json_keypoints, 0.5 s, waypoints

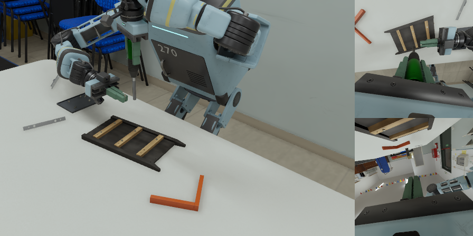R 472 62 908, -1 100 -9, -100 -1 1, 2. L 474 106 1059, -8 -1 -100, -34 -94 4, 31. Base. Camera 1222 830 1461, -70 -51 -50, -62 78 8
{"right": {"points": [472.9, -57.1, 918.7, 483.0, 62.5, 908.1, 461.2, 62.3, 908.3]}, "left": {"points": [484.1, 107.2, 1178.6, 465.8, 82.1, 1060.0, 482.9, 129.9, 1058.1]}, "base": [0.0, 0.0, 0.000]}

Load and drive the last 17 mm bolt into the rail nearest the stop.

{"right": {"points": [472.6, -48.8, 918.8, 482.0, 70.8, 908.1, 462.0, 70.7, 908.2]}, "left": {"points": [478.8, 77.1, 1199.3, 475.1, 68.2, 1079.3, 481.9, 87.0, 1079.3]}}
